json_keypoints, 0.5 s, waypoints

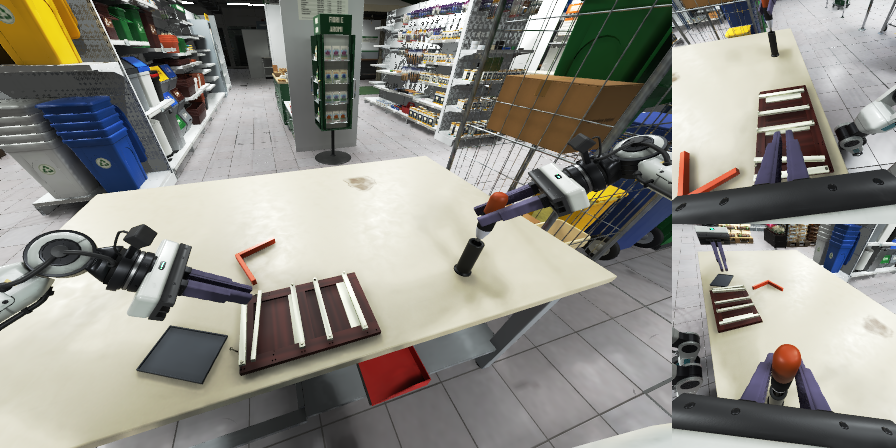R 489 -496 201, 40 64 -65, 85 -53 0, 35. L 468 81 131, 1 -75 -66, -100 -1 0, 8. Base. Head -16 38. Camera 153 -24 526, 76 -22 -62, -27 -96 0
{"right": {"points": [440.9, -573.4, 279.6, 465.6, -481.6, 201.4, 512.6, -510.9, 201.3]}, "left": {"points": [467.1, 171.1, 210.6, 453.9, 81.1, 131.1, 482.0, 81.3, 131.2]}, "base": [0.0, 0.0, 0.000], "head": [-0.278, 0.662]}

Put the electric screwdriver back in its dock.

{"right": {"points": [440.4, -573.0, 251.9, 480.1, -490.7, 173.5, 497.0, -501.3, 173.5]}, "left": {"points": [466.9, 171.3, 210.7, 453.2, 81.3, 131.2, 482.3, 81.5, 131.3]}, "base": [0.0, -0.1, 0.000], "head": [-0.276, 0.662]}
